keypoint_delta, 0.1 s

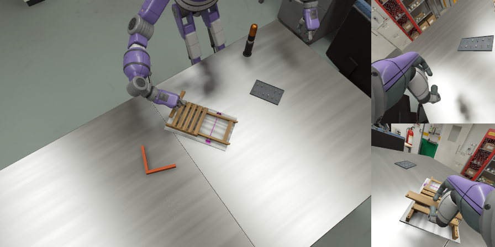R -66 1027 621, 32 93 16, 89 -24 -39, 6, tips 17 32 106, 18 61 108, 7 45 63, -10 43 56. L 539 958 950, -4 100 -1, -32 -1 95, 16, tips 17 -25 107, 17 -68 108, 7 -43 74, -10 -40 66. Base. Camera 1100, -3 89 45, 100 3 0

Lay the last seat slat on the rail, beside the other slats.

R485522499498503482488505488t501509496i501492496m500500500r500500501 L498501501510500504510500504t500500500i500500500m500500500r500499500 B500500500
